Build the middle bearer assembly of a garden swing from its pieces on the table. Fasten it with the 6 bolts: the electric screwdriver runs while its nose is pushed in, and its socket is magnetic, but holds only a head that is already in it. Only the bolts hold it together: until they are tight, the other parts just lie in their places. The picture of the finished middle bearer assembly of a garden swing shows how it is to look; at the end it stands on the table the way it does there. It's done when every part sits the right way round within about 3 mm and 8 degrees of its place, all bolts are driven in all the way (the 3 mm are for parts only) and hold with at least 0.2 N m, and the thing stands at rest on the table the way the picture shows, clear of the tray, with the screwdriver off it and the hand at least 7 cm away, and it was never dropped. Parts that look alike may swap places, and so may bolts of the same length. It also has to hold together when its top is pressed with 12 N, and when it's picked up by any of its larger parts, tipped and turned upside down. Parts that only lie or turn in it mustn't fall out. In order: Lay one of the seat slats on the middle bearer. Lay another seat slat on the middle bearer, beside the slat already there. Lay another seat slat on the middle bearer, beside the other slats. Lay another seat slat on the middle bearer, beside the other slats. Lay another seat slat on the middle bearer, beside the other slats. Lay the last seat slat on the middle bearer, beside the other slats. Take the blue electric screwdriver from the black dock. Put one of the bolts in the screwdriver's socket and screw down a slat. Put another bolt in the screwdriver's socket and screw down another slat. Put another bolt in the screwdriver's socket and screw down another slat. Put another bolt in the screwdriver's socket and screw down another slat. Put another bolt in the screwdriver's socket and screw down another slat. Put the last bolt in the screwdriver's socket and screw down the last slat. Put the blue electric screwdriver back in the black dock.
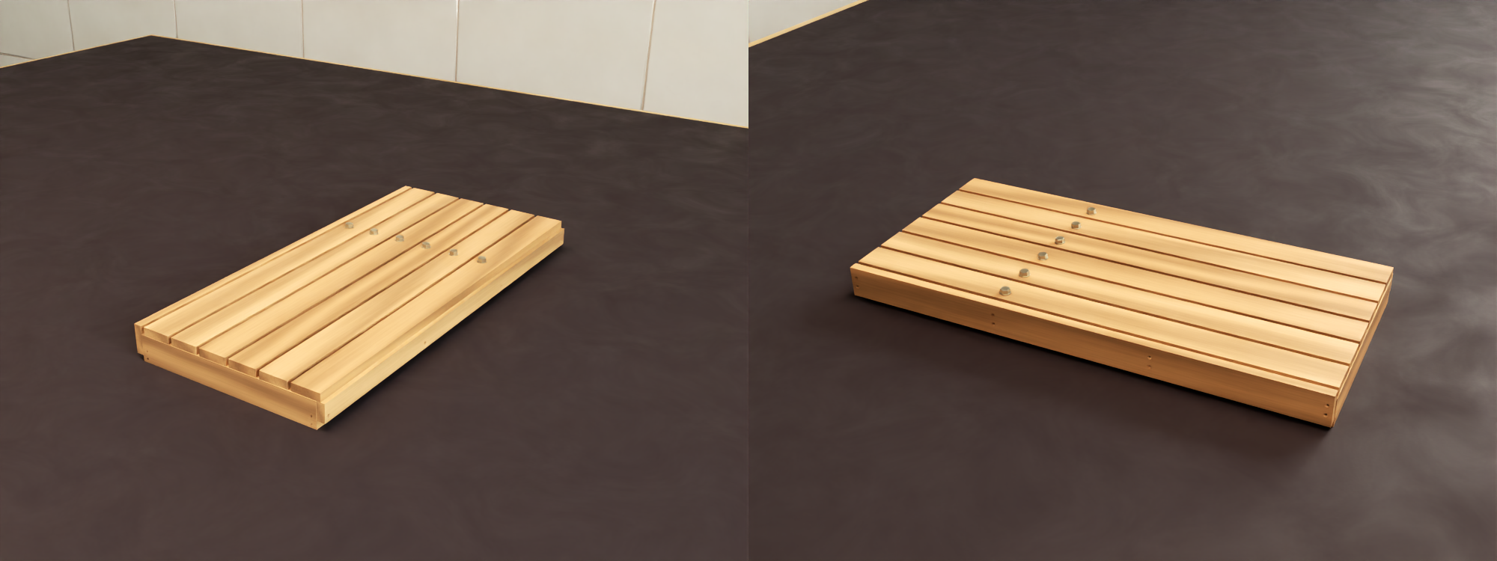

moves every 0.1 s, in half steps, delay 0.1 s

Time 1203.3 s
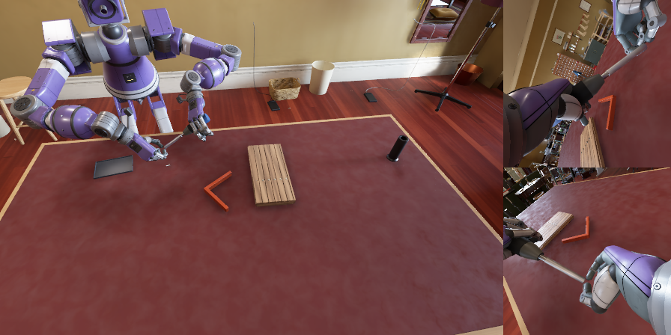C547 R415675438545563563553538424001t518535606i518559608m506543573r490540566e306637442 L457662445549581467513531594000t519432615i522426625m505458621r487439621e475633549

R496502498
R490506497
R486508497500500502500 Lm500506497
R486508497
R492506497500500500500
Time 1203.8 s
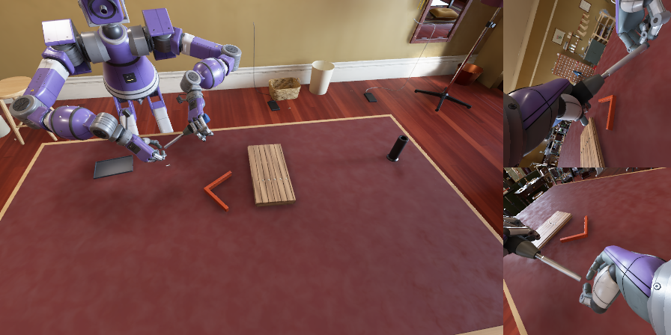C547 R413677437544563563553539424002t518535606i518559608m506544574r490540566e305637443 L457663445549581467513531594000t519432615i522426625m505458621r487439621e475633549

Lm500506496
hold
hold
Lm500504498
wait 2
Lm500505497
hold
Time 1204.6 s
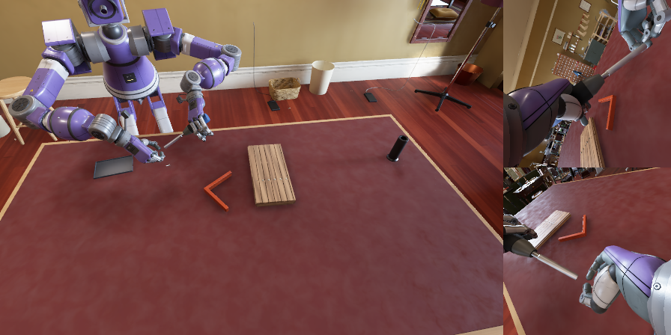C547 R412677437544563563553539424002t518535606i518559608m506544574r490540566e304638443 L457663445549581467513531594000t519432615i522426625m505459620r487439621e475633549

Lm500505498
hold
Lm500504498
Lm500505497
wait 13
Lm500505498
hold
hold
Lm500504498
hold
Lm500506497
Li500510499m500508495
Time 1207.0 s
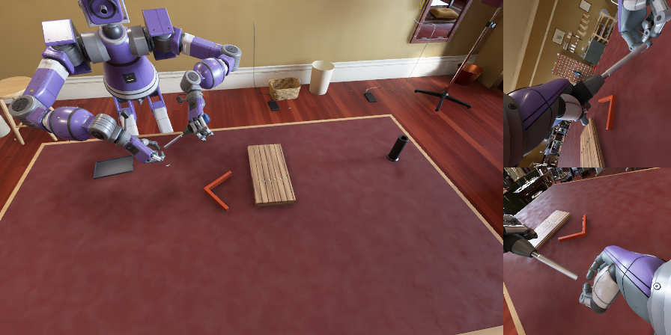C547 R412677437544563563553539424002t518535606i518559608m506544574r490540566e304638443 L457663445549581467513531594000t519432615i522426625m506457622r487439621e475633549

hold
Lm500504498
Li499511498m500501500
Lm500502500
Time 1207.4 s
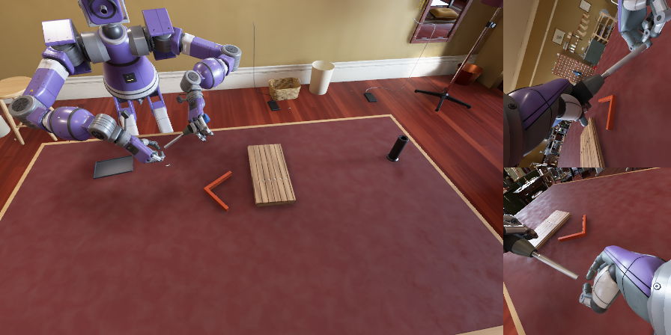C547 R412677437544563563553539424002t518535606i518559608m506544574r490540566e304638443 L457663445549581467513531594000t519432614i522426625m505459620r487439621e475633549

Lm500505498
Lm501504498
hold
Lt502480485m500508495
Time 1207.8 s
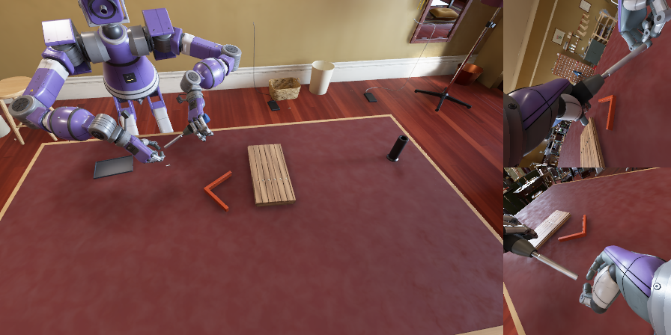C547 R412677437544563563553539424002t518535606i518559608m506544574r490540566e304638443 L457663445549581467513531594000t519432614i522426625m505457622r487439621e475633549

Lm499511493
Lm500509494
Lm500503499
Lm500501501
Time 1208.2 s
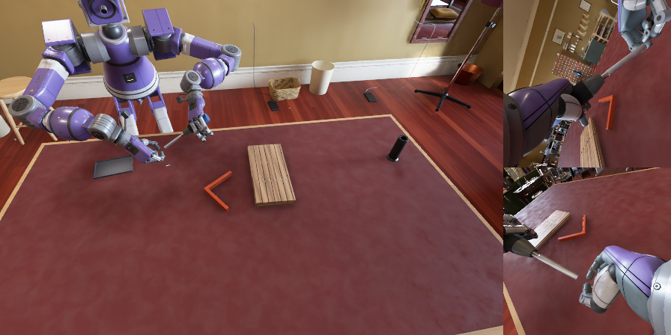C547 R412677437544563563553539424002t518535606i518559608m506544574r490540566e304638443 L457663445549581467513531594000t519432614i522426625m505460619r487439621e475633549

hold
Lm500505497
hold
hold
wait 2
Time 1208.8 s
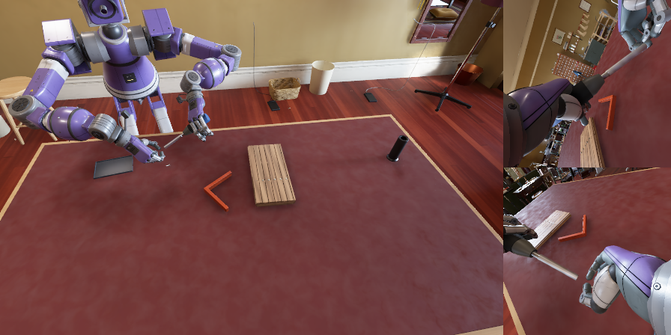C547 R412677437544563563553539424002t518535606i518559608m506544574r490540566e304638443 L457663445549581467513531594000t519432614i522426625m505458620r487439621e475633549

Lm500505497
hold
Lm500505498
Lm500504499
hold
Lm500506496
Lm500508495
Lm500507496
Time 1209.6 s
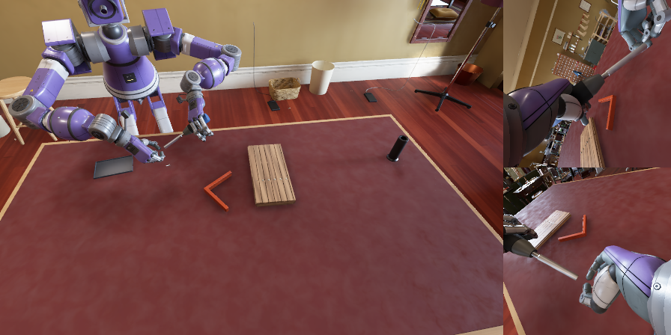C547 R412677437544563563553539424002t518535606i518559608m506544574r490540566e304638443 L457663445549581467513531594000t519432614i522426625m505458621r487439621e475633549

L497496492500504502500m500504498
L494494478502510502500m500502499
L491488463504520502500m500503499e500488478
L488480451504528502500
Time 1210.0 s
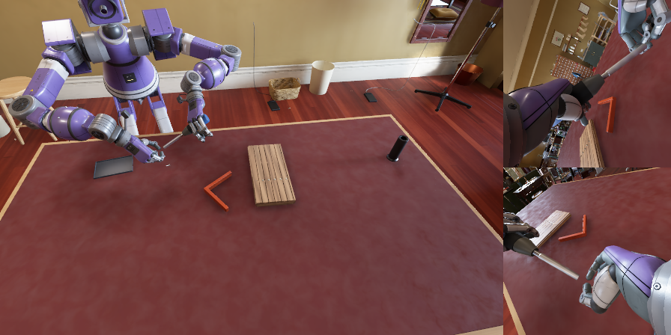C547 R412677437544564563553539424002t518535606i518559608m506544574r490540566e304638443 L456662442547581466516530594000t519432614i522426625m505458621r487439621e475633548

L484476441502534502500m501502500
L481478437502536502500
L481478435500536500500m501504498
L485478439500534500500m500508495
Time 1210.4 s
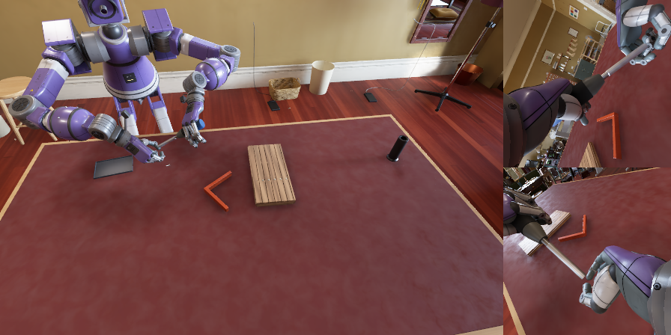C547 R412677437544564563553539424002t518535606i518559608m506544574r490540566e304638443 L453658430538582458538527588000t519432614i522426625m505456623r487439621e474629540

L488480449500530500500m500510493
L489484461498522500500t501480486e494480468
R492498499496500502500e494488496 L492492477498512500500m500505498
R482492497486498507500 Lm500501500
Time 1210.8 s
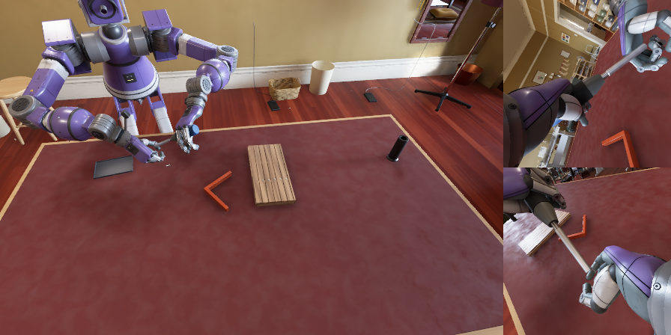C547 R412677437544564563553539424002t518535606i518559608m506544574r490540566e304638443 L449655418529582450557527578000t519432615i522426625m505459620r487439621e472626531

R472486496477498514500 L500498500500502502500t503479484m500502500
R462484497471498516500 L500498502m500504498
R457484493469496518500 Lm501503499
R457484493469496520500 Lt503480485m501505497
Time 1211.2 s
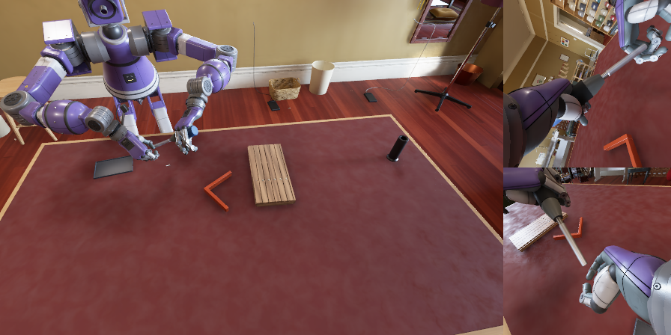C547 R406675435538576553551531420002t518535606i518559608m506544574r490540566e300632442 L449654417528582449559527576000t518432614i522426625m505457622r487439621e472625530

R462482495469496520500 Lm500510494
R460482495469494520500 Lm500507496
R460486497469494520500 Lm501500501
R458486497469494520500 Lm500501500
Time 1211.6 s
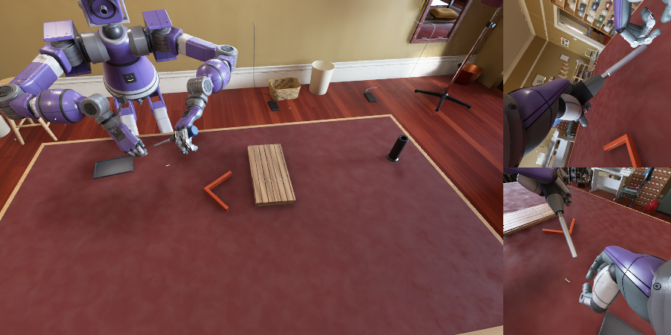C547 R396672433523591534550519415002t518535606i518559608m506544574r490540566e296625441 L449654417528582449559527576000t518432614i522426625m505459620r487439621e472625530

R456484497471496520500 Lm500506497
R458484499471496520500e490470501
R464488499473496518500 Lt503481486m501506497
R470490498477496516500 Lm500506497
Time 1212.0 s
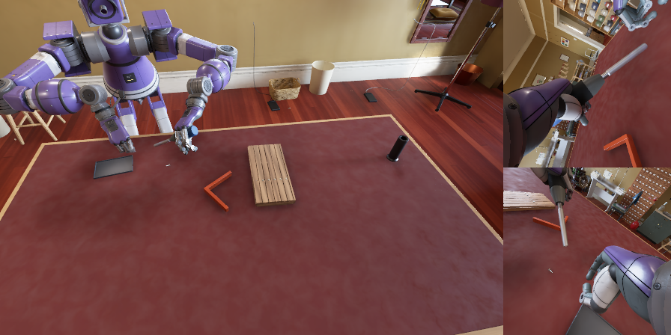C547 R386669432508599512551506414002t518535606i518559608m506544574r490540566e293620441 L449654417528582449559527576000t519432614i522426625m505458621r487439621e472625530

R478494498485496511500 Lm500505498
R490496499 Lm501504498
Lm500508495
R500500502500500502500 Lm500508495
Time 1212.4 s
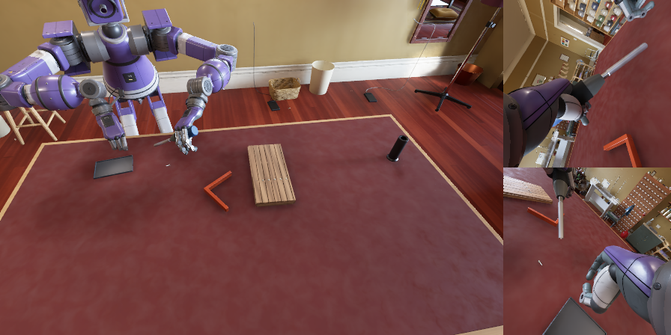C547 R381668431500600500553500415002t518535606i518559608m506544574r490540566e292617441 L449654417528582449559527576000t519432614i522426625m505457622r487439621e472625530

Lm501502499
Lm500503499
Lm500505498
Lm500509494 B500501499
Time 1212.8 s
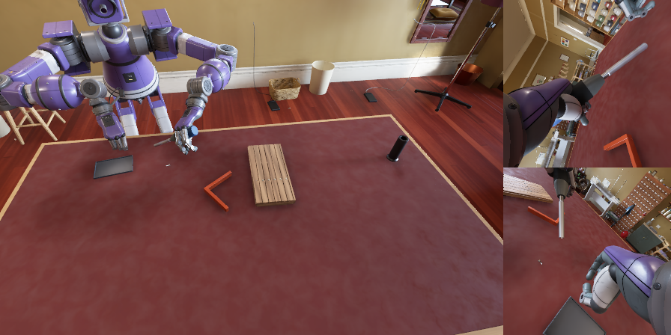C547 R381668431499600500553501415002t518535606i518559608m506544574r490540566e292617441 L449654417528582449559527576000t519432614i522426625m506457622r487439621e472625530

Lm500510493 B501505497
Lm500507496 B501510494
Lm500502500 B502514492
Lm500501501 B503519489
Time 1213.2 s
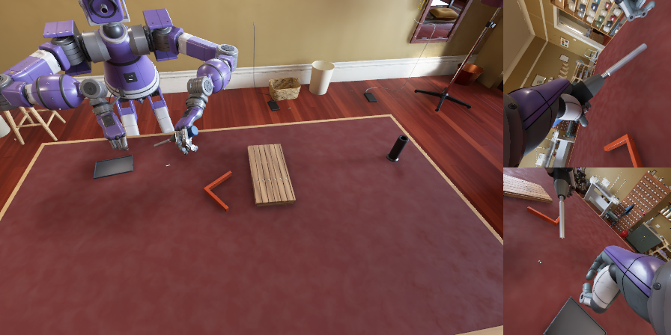C547 R381668431500600500552501414002t518535606i518559608m506544574r490540566e293617442 L449654416527582449559527576000t519432614i522426625m505460619r487439621e474625529

Lm500504498 B504523486
Lm500506496 B504526484
Lm500506497 B504530483
B505532481
